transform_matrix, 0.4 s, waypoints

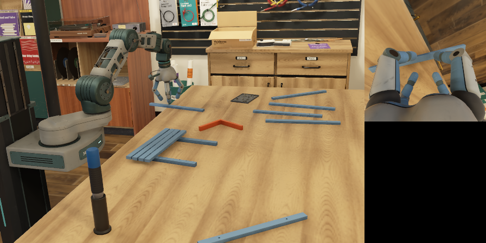R 279 644 817, 3 13 -99, -31 94 12, 62, tips 0 -41 157, 40 0 157, 0 40 157, -40 0 157. Base. Camera 1007 -1332 1400, -30 90 -32, 95 30 -5
matrix: -0.951 -0.308 0.029 0.279 -0.302 0.944 0.131 0.644 -0.067 0.116 -0.991 0.817; gripper: 0.062; thumb: 0.000 -0.041 0.157; index: 0.040 0.000 0.157; middle: 0.000 0.040 0.157; ring: -0.040 0.000 0.157
base: 0.000 0.000 0.000

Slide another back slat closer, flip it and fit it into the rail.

matrix: -0.647 -0.762 0.022 0.304 -0.758 0.646 0.091 0.638 -0.084 0.042 -0.996 0.816; gripper: 0.053; thumb: 0.000 -0.037 0.157; index: 0.033 0.000 0.156; middle: 0.000 0.033 0.156; ring: -0.032 0.000 0.156
